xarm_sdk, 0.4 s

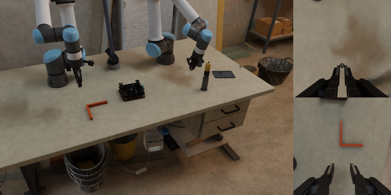R 431 -326 961, 0 0 -100, 100 0 0, 40. L 365 473 850, -30 -5 -95, -27 -95 14, 11. Camera 1672 -469 1715, -74 33 -59, 40 91 1
right.set_servo_cartesian([430.9, -326.4, 961.3, -179.8, 0.1, 90.0])
right.set_gripper_position(395)
left.set_servo_cartesian([364.8, 473.3, 849.6, 171.7, 15.8, -18.0])
left.set_gripper_position(105)

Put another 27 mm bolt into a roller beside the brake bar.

right.set_servo_cartesian([430.9, -326.4, 961.4, -179.9, 0.1, 90.0])
left.set_servo_cartesian([354.5, 375.6, 862.1, 173.1, 3.0, -37.5])
left.set_gripper_position(0)
